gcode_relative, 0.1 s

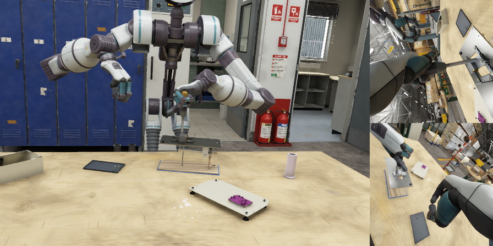R 600 -301 274, 0 0 -100, 87 50 0, 0, tips 24 46 133, 27 71 136, 9 54 92. L 684 -33 269, 92 1 -40, -6 99 -11, 0, tips 85 -118 98, 31 -43 85, 7 -45 74. Base. Camera 1966 -312 532, -95 20 -24, 19 98 6

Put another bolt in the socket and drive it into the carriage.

G4 P0
